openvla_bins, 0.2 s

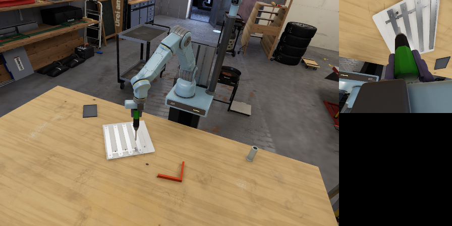R -166 9 1128, -12 80 59, -97 2 -22, 33. Base. Camera 1691, 12 -80 -58

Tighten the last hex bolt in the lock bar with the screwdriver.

141 143 118 127 128 129 1 128 128 128
